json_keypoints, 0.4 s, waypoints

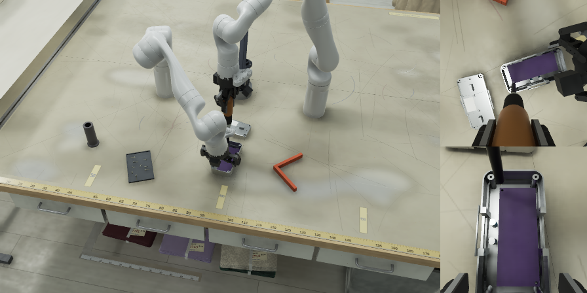R 474 15 59, -37 4 -93, 12 99 0, 85. L 358 13 238, 0 0 -100, 91 -42 0, 36. Camera 1592 258 1328, -68 -15 -72, -21 98 -1
{"right": {"points": [519.2, 9.6, 170.2, 468.0, -37.2, 59.1, 480.9, 67.1, 58.8]}, "left": {"points": [357.4, 12.5, 358.1, 383.0, 1.0, 238.1, 332.1, 24.6, 238.1]}}

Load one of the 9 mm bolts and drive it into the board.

{"right": {"points": [517.3, 8.6, 163.5, 466.1, -38.1, 52.4, 479.0, 66.1, 52.3]}, "left": {"points": [357.5, 12.4, 359.1, 366.9, 8.4, 239.1, 348.3, 17.0, 239.1]}}
